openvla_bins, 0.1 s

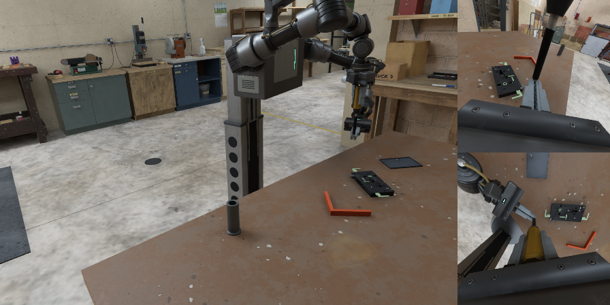R 533 -215 1265, 7 92 40, 35 35 -87, 28. L 545 -70 1336, -46 58 -67, -87 -15 47, 3. Base. Camera 624, -5 -92 -39

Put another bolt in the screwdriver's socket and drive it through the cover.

128 128 128 128 128 128 0 128 128 128 128 128 128 0 128 128 128
